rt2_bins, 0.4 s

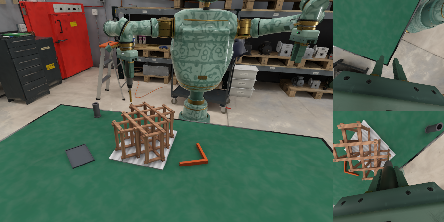R 381 -413 341, -2 2 -100, -72 -69 0, 34. L 465 335 446, 0 0 -100, -100 5 0, 26. Base. Camera 1309 -237 628, -88 1 -47, 0 100 2

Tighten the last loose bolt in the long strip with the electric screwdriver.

0 125 131 122 128 128 128 198 128 128 128 128 128 128 194 128 128 128
